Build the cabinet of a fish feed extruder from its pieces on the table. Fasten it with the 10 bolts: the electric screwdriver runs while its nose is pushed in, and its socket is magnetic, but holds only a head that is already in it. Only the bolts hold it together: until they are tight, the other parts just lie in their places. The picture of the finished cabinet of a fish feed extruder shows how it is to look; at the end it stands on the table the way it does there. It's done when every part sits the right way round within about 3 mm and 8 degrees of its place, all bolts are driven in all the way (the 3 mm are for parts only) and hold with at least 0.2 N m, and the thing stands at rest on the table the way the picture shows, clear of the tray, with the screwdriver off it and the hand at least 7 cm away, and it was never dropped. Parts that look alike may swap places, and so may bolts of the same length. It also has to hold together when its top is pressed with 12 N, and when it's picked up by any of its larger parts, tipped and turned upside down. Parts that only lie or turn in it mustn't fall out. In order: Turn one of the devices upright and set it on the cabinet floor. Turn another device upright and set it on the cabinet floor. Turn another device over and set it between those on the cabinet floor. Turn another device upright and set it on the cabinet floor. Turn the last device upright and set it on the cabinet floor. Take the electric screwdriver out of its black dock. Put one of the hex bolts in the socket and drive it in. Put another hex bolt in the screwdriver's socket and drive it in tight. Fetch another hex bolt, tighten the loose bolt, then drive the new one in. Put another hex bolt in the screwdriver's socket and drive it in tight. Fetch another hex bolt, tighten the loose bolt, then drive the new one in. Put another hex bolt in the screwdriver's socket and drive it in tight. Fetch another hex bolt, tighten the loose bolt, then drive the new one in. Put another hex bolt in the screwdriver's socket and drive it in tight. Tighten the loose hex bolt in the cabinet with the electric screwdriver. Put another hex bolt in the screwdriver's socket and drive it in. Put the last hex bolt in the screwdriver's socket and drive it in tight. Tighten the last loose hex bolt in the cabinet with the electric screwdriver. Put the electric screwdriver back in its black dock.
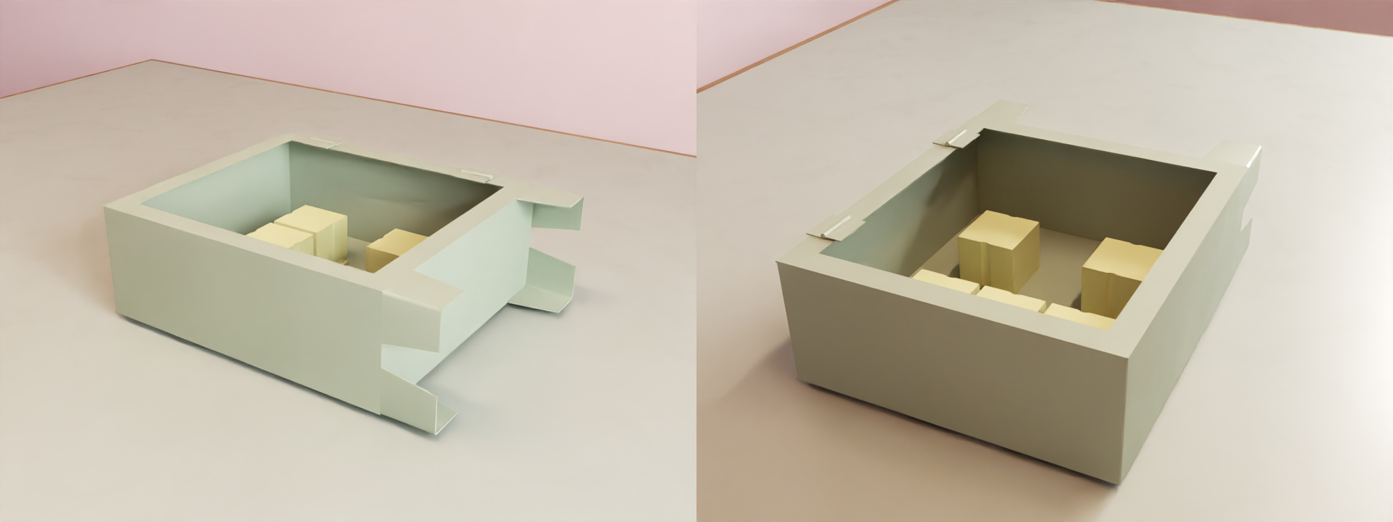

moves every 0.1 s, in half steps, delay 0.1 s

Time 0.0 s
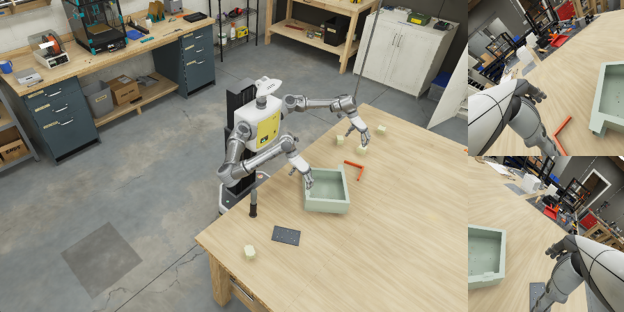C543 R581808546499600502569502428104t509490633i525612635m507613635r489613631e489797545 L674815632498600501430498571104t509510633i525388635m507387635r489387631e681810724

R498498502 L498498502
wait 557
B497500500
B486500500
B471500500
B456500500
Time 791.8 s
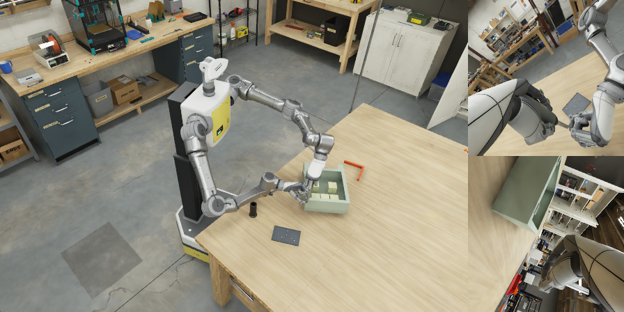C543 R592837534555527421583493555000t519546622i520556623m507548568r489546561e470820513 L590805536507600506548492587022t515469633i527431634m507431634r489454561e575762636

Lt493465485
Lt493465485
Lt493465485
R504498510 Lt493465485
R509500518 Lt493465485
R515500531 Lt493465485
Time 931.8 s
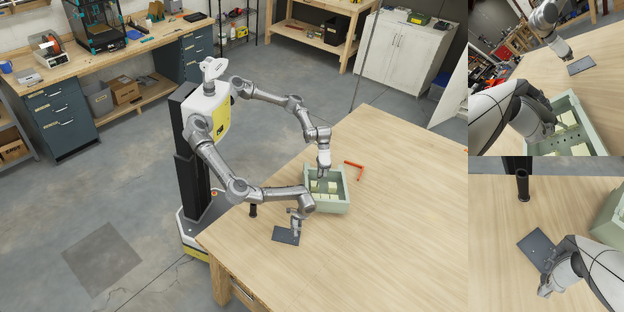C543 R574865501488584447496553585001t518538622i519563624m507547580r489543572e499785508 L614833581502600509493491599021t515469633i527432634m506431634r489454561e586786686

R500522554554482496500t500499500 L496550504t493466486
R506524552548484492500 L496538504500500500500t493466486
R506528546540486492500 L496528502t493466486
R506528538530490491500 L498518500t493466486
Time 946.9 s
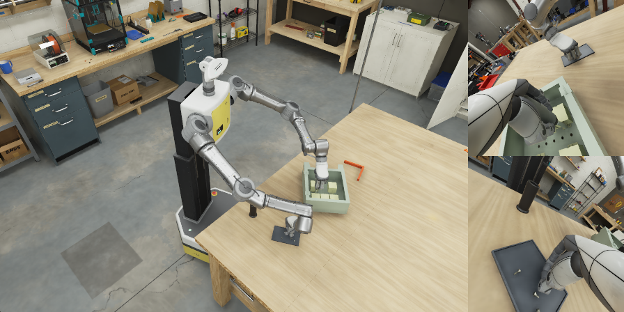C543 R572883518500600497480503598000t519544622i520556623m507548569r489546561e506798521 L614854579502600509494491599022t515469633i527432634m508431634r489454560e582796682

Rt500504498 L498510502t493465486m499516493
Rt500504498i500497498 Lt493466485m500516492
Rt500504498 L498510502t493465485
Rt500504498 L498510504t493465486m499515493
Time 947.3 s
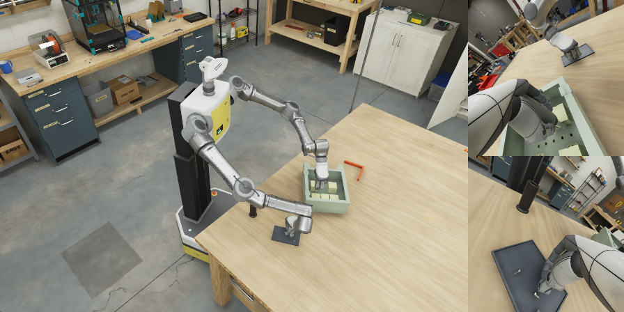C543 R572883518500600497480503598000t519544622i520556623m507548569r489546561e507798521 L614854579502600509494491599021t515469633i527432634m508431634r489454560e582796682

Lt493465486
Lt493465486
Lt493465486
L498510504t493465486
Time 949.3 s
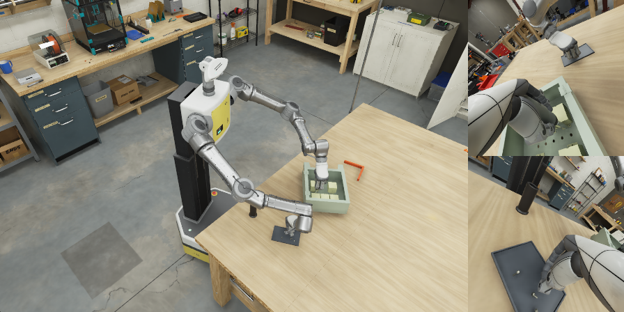C543 R572882518500600497480503598000t519544622i520556623m507548569r489546561e506798519 L614854579502600509494491599022t515469633i527432634m508431634r489454560e582796682

Lt494465486
Lt494465486
L498508504t494465486
L498504502t494465486
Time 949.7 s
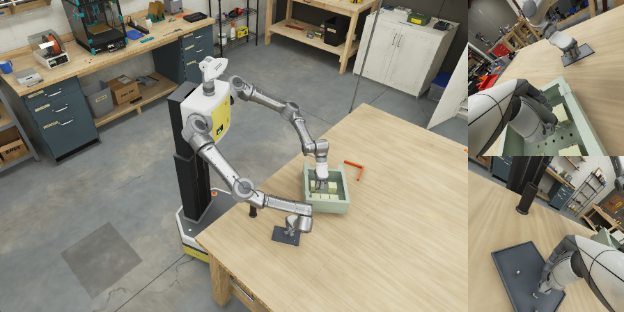C543 R572882518500600497480503598000t519544622i520556623m507548569r489546561e506798519 L614854579502600509494491599022t515469633i527432634m508431634r489454560e582796682

L498494502t494465486
L498480504t494465486
L500468504t494465486m498516493
L500446506t494466485
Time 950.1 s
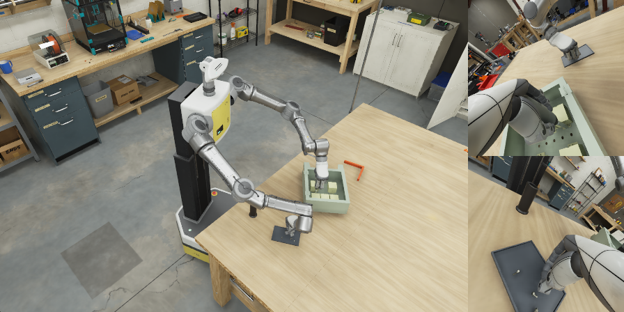C543 R573882518499600497480503598000t519544622i520556623m507548569r489546561e506798519 L614852580501600509494491599022t515469633i527432634m508430634r489454561e582795682

L498434506t494466485m499517492
L496428502t494466486
L496432492t494466486
L495446472t494466485e509466466
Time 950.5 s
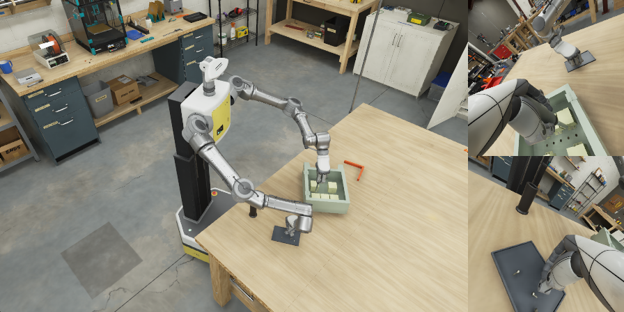C543 R573882518500600497480503598000t519544622i520556623m507548569r489546561e505798519 L614840580502600509493491599021t515469633i527432634m507431634r489454561e584790684

L492466454t494466485
L491484438t494466485
L489500435t494466485
L490518450t494466485
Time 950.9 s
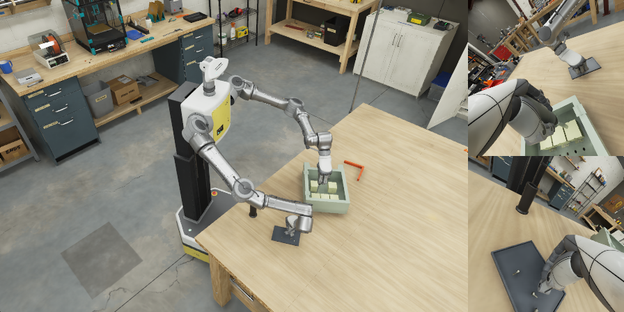C543 R573882518499600497480503598000t519544622i520556623m507548569r489546561e505798519 L613834569501600509494491599021t515469633i527432634m507431634r489454561e585785676

L493534472t494466485
L498548490t494466485
L500550500t494466485
L498540504t494466486
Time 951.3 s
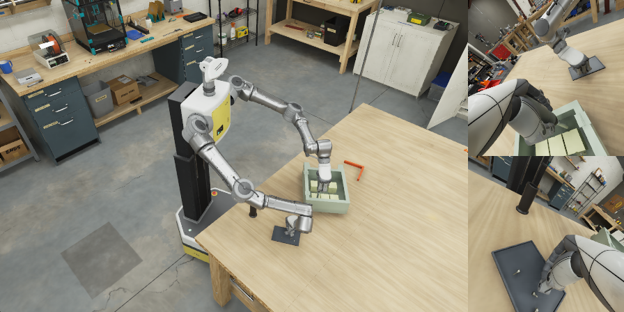C543 R573882518500600497480503598000t519544622i520556623m507548569r489546561e505798519 L613841564501600510494490599021t515469633i527432634m507431634r489454561e583788667

L496526504t494466486
Lt494466486
L498500502t494466485
Lt494466485
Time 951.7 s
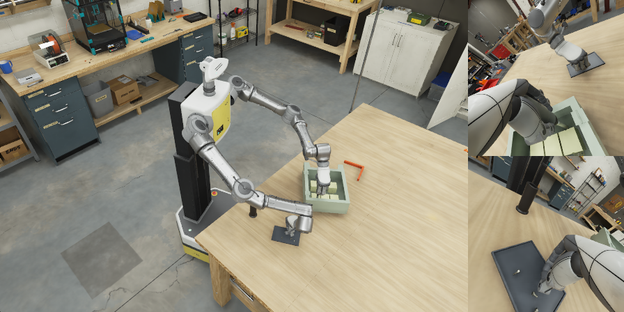C543 R573882518500600497480503598000t519544622i520556623m507548569r489546561e505798519 L612847563502600509494491599021t515469633i527432634m507431634r489454561e581792667

Lt494466486
Lt494466486
Lt494466486
Lt494466486
Lt494466486
Lt494466486
Lt494466486
Lt494466486
Lt494466486
Lt494466486
Lt494466486
Lt494466486
Lt494466486
Lt494466486
Lt494466486
Lt494466486
Lt494466486
Lt494466486
Lt494466486
Lt494466486
Lt494466486
Lt494466486
Lt494466486
Lt494466486
Lt494466486
Lt494466486
Lt494466486
Lt494466486
Lt494466486
Lt494466486
Lt494466486
Lt494466486
Lt494466486
Lt494466486
Lt494466486
Lt494466486
Lt494466486
Lt494466486
Lt494466486
Lt494466486
Lt494466486
Lt494466486
Lt494466486
Lt494466486
Lt494466486
Lt494466486
Lt494466486
Lt494466486
Lt494466486
Lt494466486
Lt494466486
Lt494466486
Lt494466486
Lt494466486
Lt494466486
Lt494466486
Lt495466486
L498498506t495466486
L498502512498500500500t495466486
L497508514t495466486
L498512512498500500500t495466486
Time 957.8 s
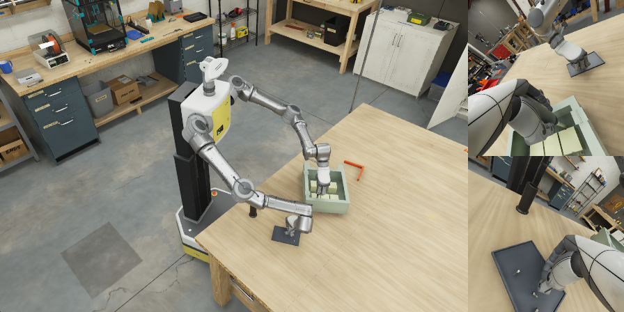C543 R573882518500600497480503598000t519544622i520556623m507548569r489546561e505798519 L612848564502600509494491599021t515469633i527432634m507431634r489454561e581792668

L498514508t495466486
L498512504t495466486
L498508502t495466486
L498506502t495466486
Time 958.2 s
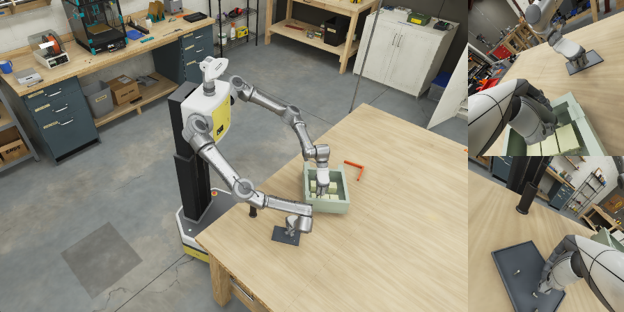C543 R573882518500600497480503598000t519544622i520556623m507548569r489546561e505798519 L612852565502600508494492599021t515469633i527432634m507430634r489454561e581794669

L498506504t495466486
L498508504t495466486
L498510504t495466486
Lt495466486
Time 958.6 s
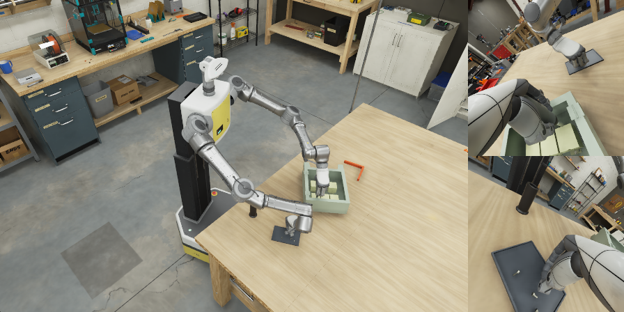C543 R572882518500600497480503598000t519544622i520556623m507548569r489546561e505798519 L612852565502600508494492599021t515469633i527432634m507431634r489454561e580795669

Lt495466486
L498504504t495466486
L498506504t495466486
Lt495466486
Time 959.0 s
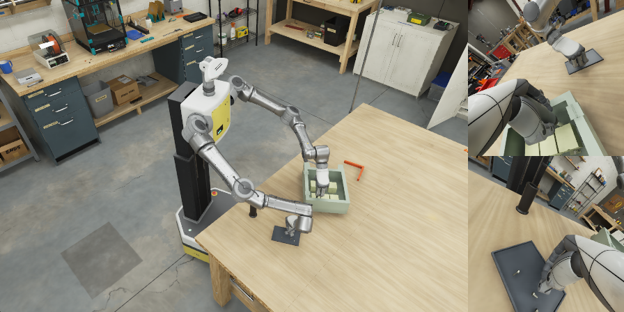C543 R572882518500600497480503598000t519544622i520556623m507548569r489546561e505798519 L612853565502600508494492599021t515469633i527432634m508431634r489454560e580795669

L500508504t495466486
Lt495466486
L498508504t495466486
L498508504t495466486i497514495
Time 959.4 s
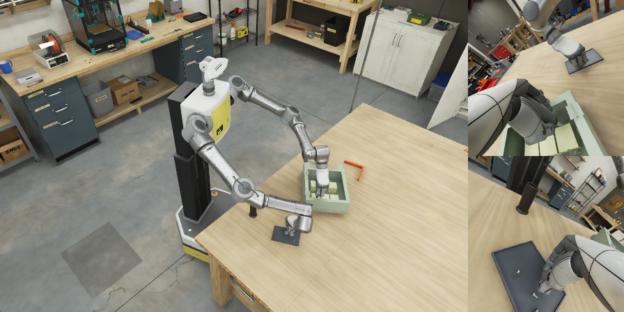C543 R572882518500600497480503598000t519544622i520556623m507548569r489546561e505798519 L612853565502600508494492599021t515469633i527432634m508431634r489454560e580795668

L498510504t495466486
Lt495466486
Lt495466486
L498510504t495466486
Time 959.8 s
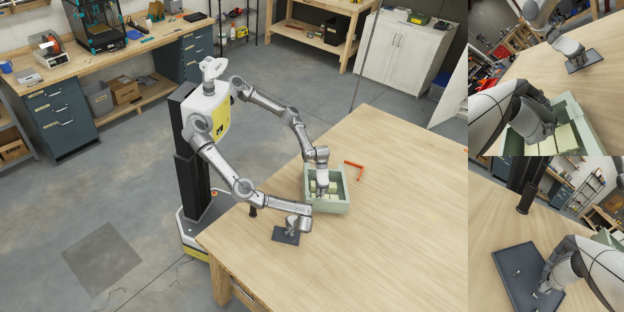C543 R572882518500600497480503598000t519544622i520556623m507548569r489546561e506798519 L612854565502600508494492599021t515469633i527432634m508431634r489454560e580795668

Lt495466486
L498510504t495466486
Lt495466486
Lt495466486
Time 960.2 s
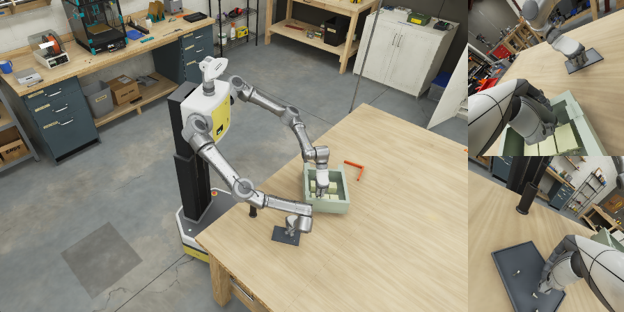C543 R572882518500600497480503598000t519544622i520556623m507548569r489546561e506798519 L612854565502600508494492599021t515469633i527432634m508431634r489454560e580795668

L498510504t495466486
Lt495466486
Lt495466486
Lt495466486
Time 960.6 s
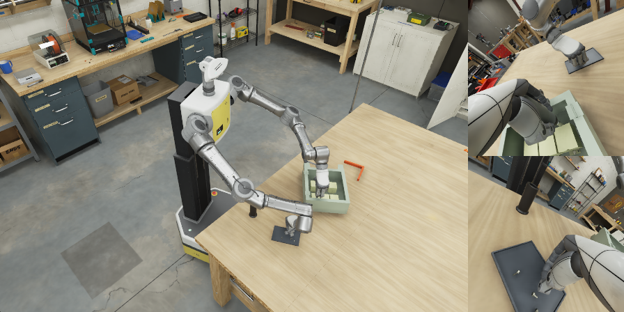C543 R572882518500600497480503598000t519544622i520556623m507548569r489546561e506798519 L612854565502600508493492599021t515469633i527432634m508431634r489454560e580795668

Lt495466486
Lt495466486
Lt495466486
Lt495466486
Lt495466486
Lt495466486
Lt495466486
Lt495466486
Lt495466486
Lt495466486
Lt495466486
